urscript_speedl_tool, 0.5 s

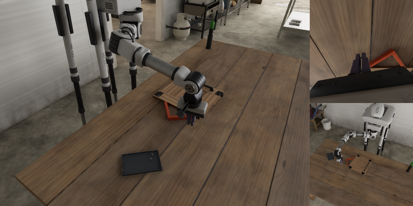R 157 609 673, 7 98 16, -91 0 41, 5. Base. Camera 672, 0 60 80, 100 0 0

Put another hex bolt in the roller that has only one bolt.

speedl(in_tool([0.000, 0.000, 0.000, 0.00, 0.00, 0.00]), a=5)
rq_move(244)
set_base([0.000, 0.190, -0.001])
